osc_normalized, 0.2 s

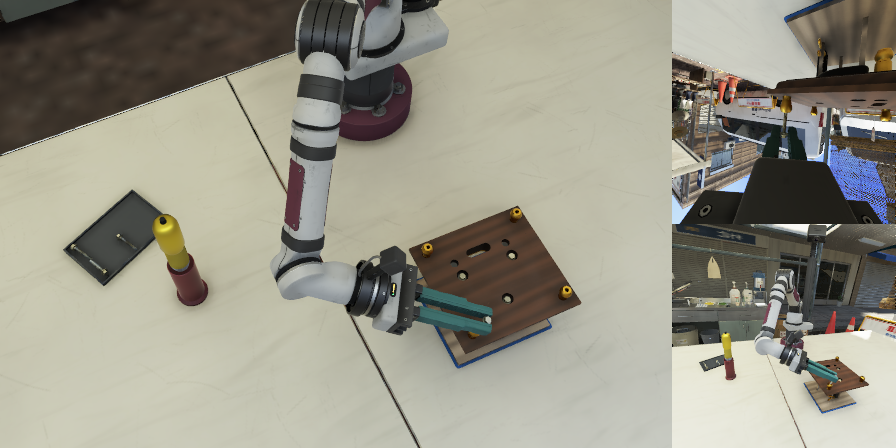R 493 -84 158, 53 79 -29, -83 56 0, 11. Camera 719 -395 1005, -45 21 -87, 43 90 0

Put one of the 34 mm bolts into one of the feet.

[-0.003, -0.007, 0.003, 0.063, -0.030, -0.001, 1.00]
